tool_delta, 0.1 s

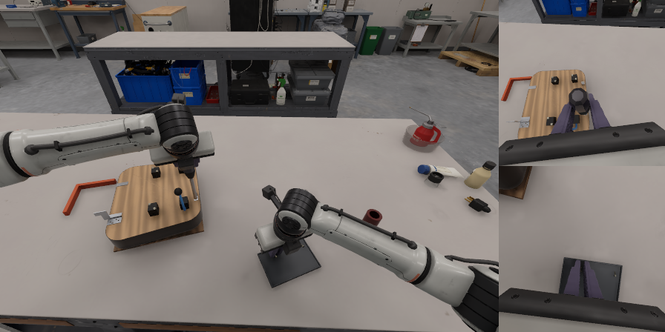R 71 583 310, -7 98 20, 93 0 36, 9. L -171 395 467, -19 79 58, 95 1 31, 31. Base. Camera 601, 0 65 76, 100 0 0

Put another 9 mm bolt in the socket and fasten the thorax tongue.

R500500502500500500501 L497500504499500500490 B500500500
